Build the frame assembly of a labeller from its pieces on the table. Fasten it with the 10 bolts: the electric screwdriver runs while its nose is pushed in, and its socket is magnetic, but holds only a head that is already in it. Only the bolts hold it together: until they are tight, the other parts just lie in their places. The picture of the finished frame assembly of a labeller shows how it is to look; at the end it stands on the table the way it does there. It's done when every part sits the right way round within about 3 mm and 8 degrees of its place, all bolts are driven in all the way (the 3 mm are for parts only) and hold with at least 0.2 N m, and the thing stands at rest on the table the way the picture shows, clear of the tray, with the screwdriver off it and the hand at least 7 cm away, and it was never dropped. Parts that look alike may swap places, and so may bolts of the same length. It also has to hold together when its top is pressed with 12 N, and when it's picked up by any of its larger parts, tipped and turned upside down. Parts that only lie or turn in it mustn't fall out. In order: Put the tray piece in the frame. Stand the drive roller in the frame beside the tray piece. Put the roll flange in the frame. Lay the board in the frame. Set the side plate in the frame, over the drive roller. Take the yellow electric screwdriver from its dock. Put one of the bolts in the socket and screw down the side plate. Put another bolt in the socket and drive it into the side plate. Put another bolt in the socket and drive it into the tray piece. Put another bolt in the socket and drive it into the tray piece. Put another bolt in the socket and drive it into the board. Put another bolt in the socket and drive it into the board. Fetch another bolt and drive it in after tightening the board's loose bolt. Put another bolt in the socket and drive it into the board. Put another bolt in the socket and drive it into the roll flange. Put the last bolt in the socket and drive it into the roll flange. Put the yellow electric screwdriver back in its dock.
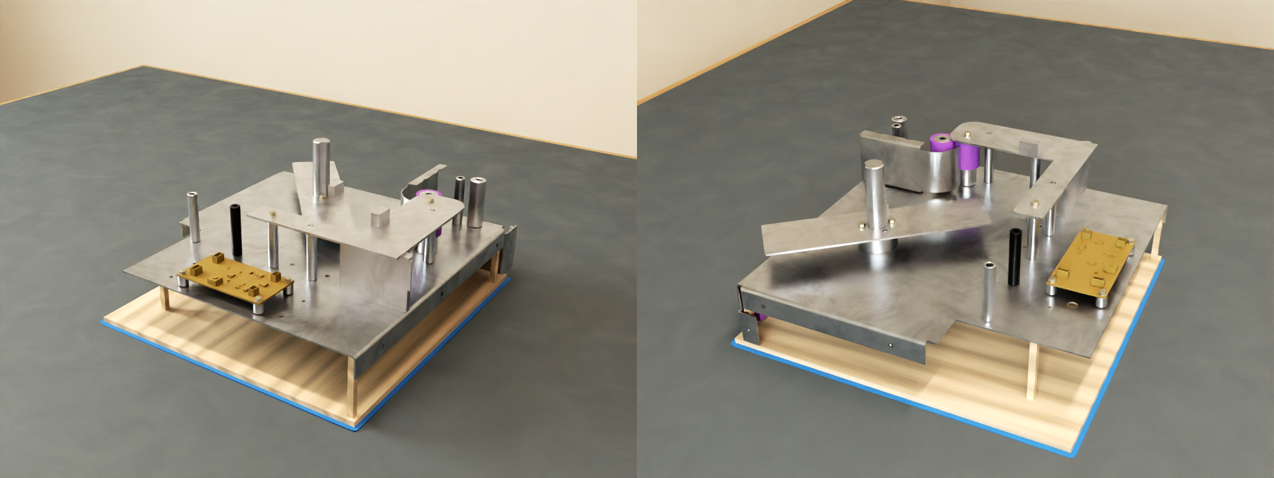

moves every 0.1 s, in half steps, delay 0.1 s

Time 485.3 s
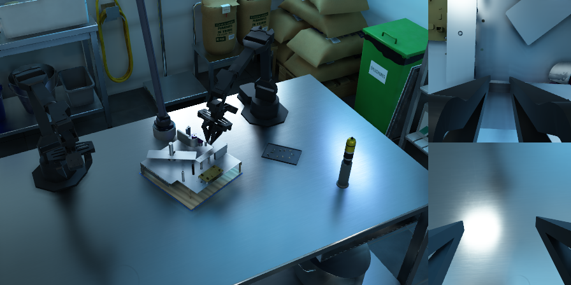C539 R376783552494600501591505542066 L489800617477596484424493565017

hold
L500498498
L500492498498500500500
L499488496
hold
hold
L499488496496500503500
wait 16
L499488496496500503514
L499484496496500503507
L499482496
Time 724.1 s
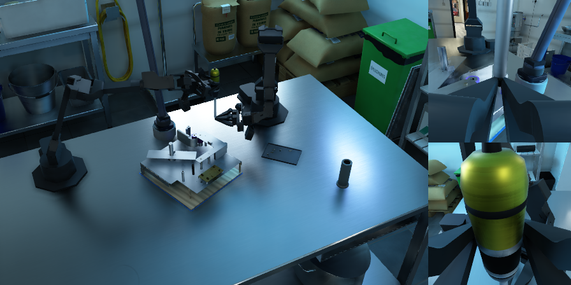C539 R498752646576537553557500418034 L496788639401508494494499600003

R492456499503500491500 L499478496
R494464499501500494500 L500472498490500504500
R496476499 L500468498
R496488499500500498500 L500462498489502504500
R498502498498500500500 L498456498487502506500
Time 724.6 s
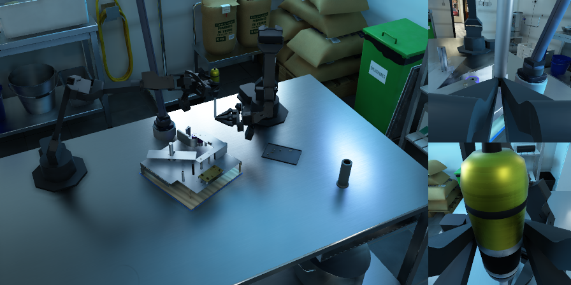C539 R498751646576537553557500418034 L496788640401508494494499600002

R500512498 L498454498487502508500
R500512498496500503500 L498456498
R499512496
hold
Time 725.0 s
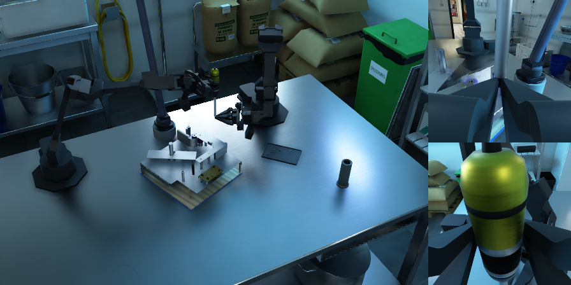C539 R498752647576537553557500418034 L496786640400508495495500600002

R499502494498500500500 L499466494491498506500
R497482492499500496500 L499476494492498503500
R495466493501500492500 L501486492496498503500
R493456493500500490500 L501494492498496500500
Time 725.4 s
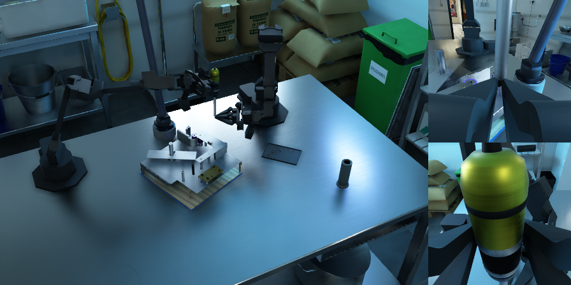C539 R498752647576537553557500418034 L496787640400508495495500600002

R491450495500500490500 L501496492
R491452495 L499494494
L499492494
L497490496
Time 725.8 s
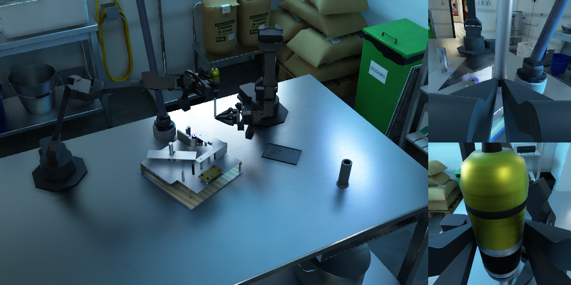C539 R498751647576537553558500418034 L497787639401509494494500600002

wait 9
L500490498496498503514
R490448500502500489500 L500490498496498501507
R490446500
L500492500
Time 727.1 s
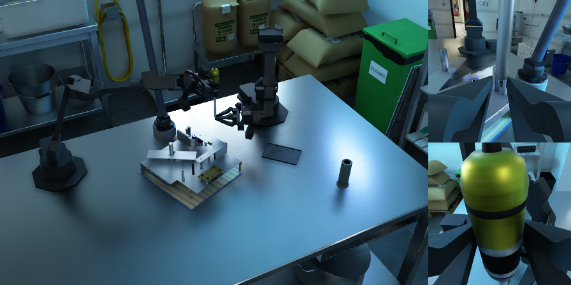C539 R498751647576537553558499418034 L497787639401509493493500600010

L500492500
L500498502498500500500
L500502502498500500505
L505506503
L509508503
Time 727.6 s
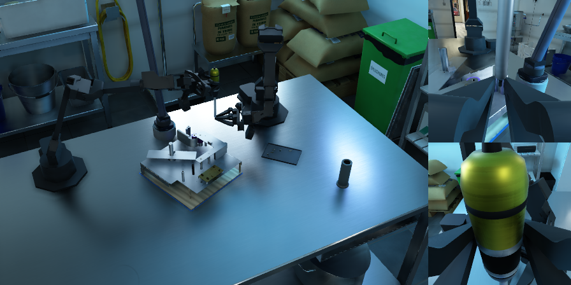C539 R498751647576537553558499418034 L497787639401509493493500600013

L513506502
L514504502
L512502500
L510500500
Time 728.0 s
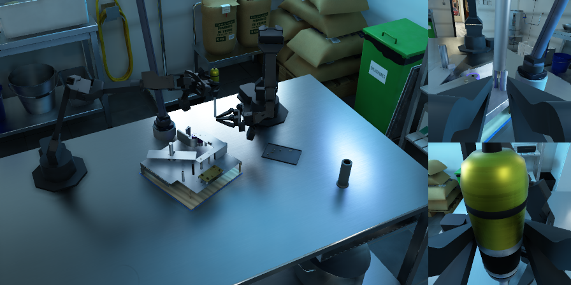C539 R498751647576537553558499418034 L498789640401509493493500600013

L506494499
L502490498496500501500
hold
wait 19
R492446499 L506492497
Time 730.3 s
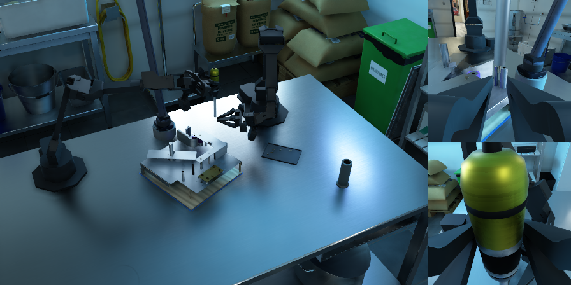C539 R498751647576537553558499418034 L499789640401509493493500600013

R494446499 L513492496
R496446499501500492500 L524494498498500500500
L534494498502502498500
R499446494 L541498503507504493500
R500452488501502494500 L544500509512506486500
